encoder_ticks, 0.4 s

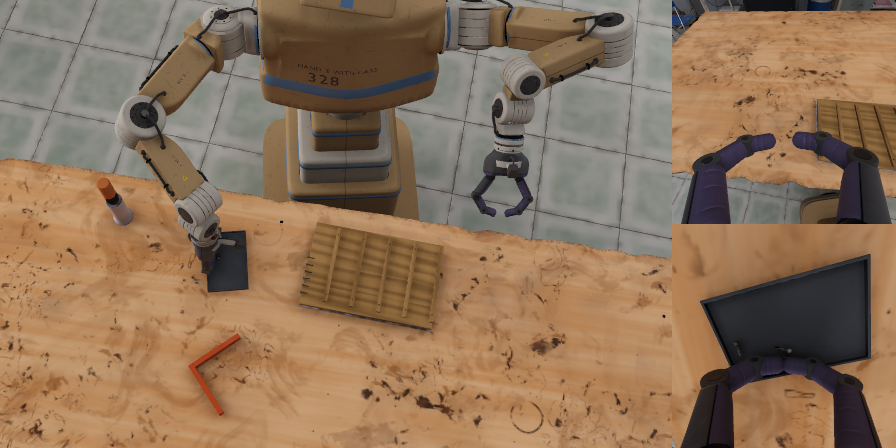R joints 106 39 -119 87 -70 11 152, 439 -340 1, -1 0 -100, 97 -24 -1, 0, tips 0 -8 129, 0 7 130. L joints 141 56 -113 138 -70 -17 -105, 458 297 233, 74 -6 -67, -9 -100 0, 17, tips 0 17 130, 0 -16 130. Torso joints 378. Base. Camera 1052 -116 1742, -37 4 -93, 5 100 2
3257,2489,699,3040,1251,2172,3776,0,0,-8,129,0,7,130,3655,2681,757,3615,1254,1854,853,17,0,17,130,0,-16,130,378,0,0,2048

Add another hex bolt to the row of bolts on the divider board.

3265,2490,702,3043,1242,2178,3776,0,0,-7,129,0,4,128,3656,2681,757,3615,1254,1854,853,17,0,17,130,0,-16,130,378,0,0,2048
